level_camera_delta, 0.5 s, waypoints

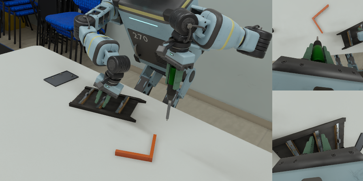R -99 663 1027, -33 94 10, -90 -34 27, 26. L 156 439 827, -1 100 -1, -52 0 85, 31. Base. Camera 1461, 4 50 87, 100 -8 0

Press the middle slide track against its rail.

R499505501 L500499500500500500469 B500500500
